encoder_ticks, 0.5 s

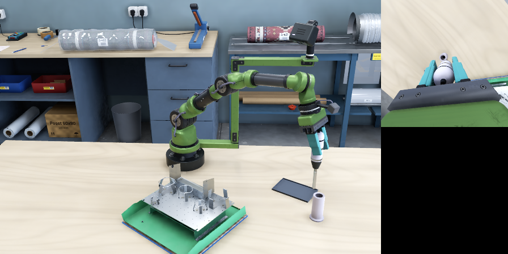R joints -53 45 -2 36 -25 93 149, 375 494 280, 20 29 -94, 82 -57 0, 38. Camera 1553 246 907, -90 -13 -42, -12 99 -4
1442,2566,2021,2462,1769,3103,3743,38

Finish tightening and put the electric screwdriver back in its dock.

1414,2638,2009,2369,1750,3144,3756,28
